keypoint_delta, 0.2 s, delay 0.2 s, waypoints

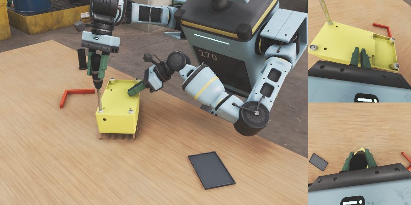R -181 398 859, -18 93 -31, -88 -1 48, 32. L -83 530 981, -82 57 1, 1 0 100, 8. Base. Camera 656, 0 51 86, 100 0 0

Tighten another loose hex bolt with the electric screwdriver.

R500493499472500517528500487 L497505498504506505503506496 B500500500
